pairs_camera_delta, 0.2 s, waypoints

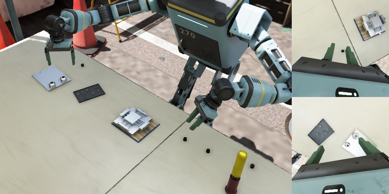R -428 -175 1624, 0 83 56, -100 2 -3, 110. L 192 114 1360, -56 69 45, -23 -65 72, 35. Base. Camera 1136, 0 -74 -67

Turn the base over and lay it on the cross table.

R: position x=-27 y=+14 z=+98 rotation rx=+7.3 ry=+15.1 rz=+11.8 | L: position x=+0 y=+0 z=+1 | base forward=+0 left=+0 turn_left=+0.0
